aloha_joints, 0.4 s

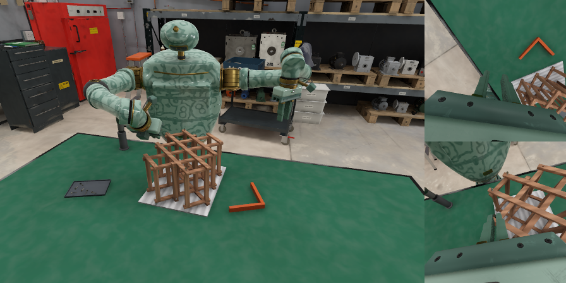R joints 107 15 -92 61 -103 144 12, 491 -68 214, -68 18 -71, 25 97 0, 6. L joints 124 76 -86 106 159 -144 124, 441 419 274, 0 0 -100, 56 -83 0, 26. Torso joints 218. Base. Camera 1320 127 628, -88 2 -47, 1 100 2
[2.161, 1.331, -1.500, 1.857, 2.779, -2.522, 2.171, 0.24, 1.872, 0.257, -1.597, 1.065, -1.792, 2.522, 0.203, 0.06, 0.218, 0.000, 0.000, 0.000]

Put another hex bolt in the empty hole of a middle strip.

[2.161, 1.331, -1.500, 1.857, 2.778, -2.522, 2.171, 0.24, 1.867, 0.254, -1.602, 1.061, -1.793, 2.519, 0.196, 0.00, 0.218, 0.000, 0.000, 0.000]
